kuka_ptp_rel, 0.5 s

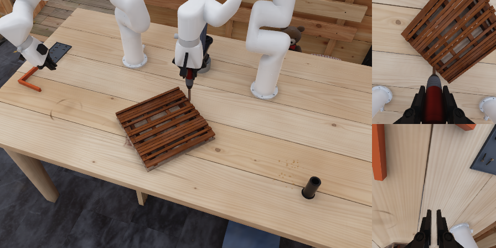R joints -25 16 -27 121 7 69 -156, 308 -631 95, -25 31 -92, -96 -21 19, 9. L joints -7 -30 50 134 24 69 36, 297 41 234, 0 0 -100, 11 -99 0, 32. Camera 1209 348 1122, -59 -21 -78, -32 95 -1

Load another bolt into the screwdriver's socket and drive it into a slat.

R: PTP_REL {A1 -4.16, A2 -2.56, A3 -5.24, A4 8.86, A5 -4.80, A6 -22.22, A7 0.13}
R: GRIP(9.5)
L: PTP_REL {A1 0.34, A2 -0.51, A3 -0.55, A4 0.93, A5 0.22, A6 -0.28, A7 -0.58}
L: GRIP(0.0)
